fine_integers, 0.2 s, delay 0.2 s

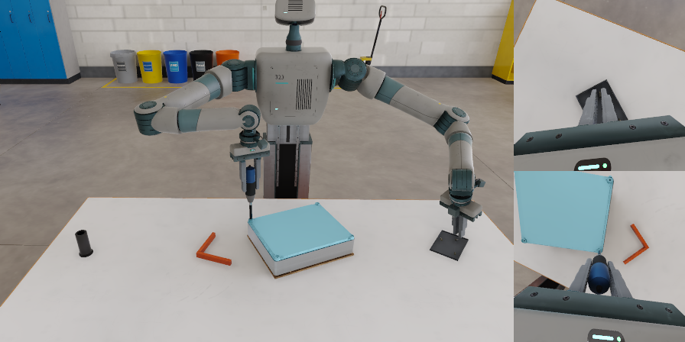R 457 -171 220, 0 0 -100, 38 -93 0, 37. L 489 598 39, -17 27 -95, 85 52 -1, 10. Base. Camera 1648 -142 896, -89 0 -46, 0 100 -1
45675,-17111,22038,30795,6072,-24,3720,48861,59816,3933,-13967,-24784,-2205,996,0,0,0

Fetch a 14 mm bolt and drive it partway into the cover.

46409,-16864,21976,30768,6063,-177,64,48865,59826,3915,-13971,-24791,-2217,998,-6,-7,4
